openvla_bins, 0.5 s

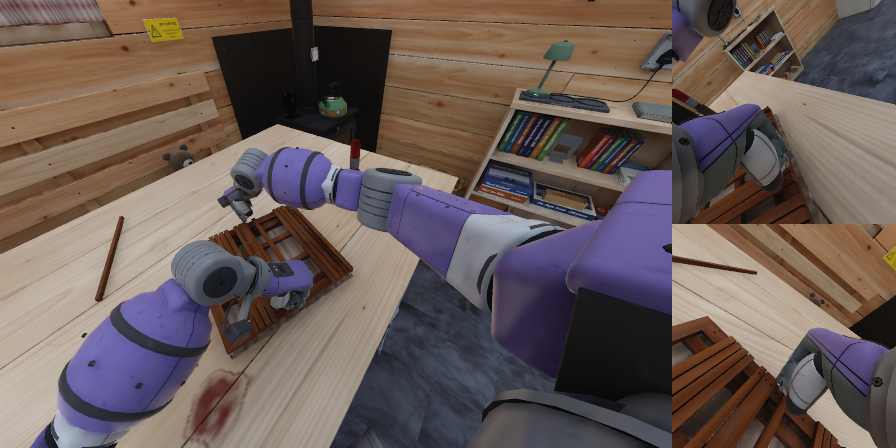R -265 -15 650, 0 70 71, -77 -45 45, 0, tips 21 44 80, 17 48 125, 6 44 75, -10 40 66. L -78 166 471, -1 71 71, -81 41 -42, 0, tips 21 -44 80, 18 -46 124, 6 -44 74, -10 -40 66. Base. Head -37 45. Camera 500, 0 -70 -71

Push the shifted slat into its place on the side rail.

124 128 133 128 128 128 0 128 128 128 128 128 128 128 128 128 128 128 128 129 132 128 128 128 128 0 128 128 128 128 128 128 128 128 128 128 128 128 128 128 128 128 128
